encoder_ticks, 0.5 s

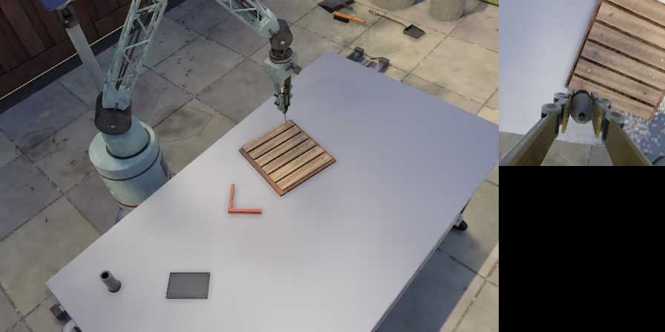R joints 5 29 111 -1 40 52, 717 -64 155, 0 -1 -100, -83 -56 0, 30. Torso joints 10. Base. Camera 367 -1346 1404, 8 62 -78, 96 -25 -10
2106,2375,3316,2041,2498,2637,30,10,0,0,2048

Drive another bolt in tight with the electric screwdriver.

2144,2381,3280,2040,2528,2598,15,10,0,0,2048
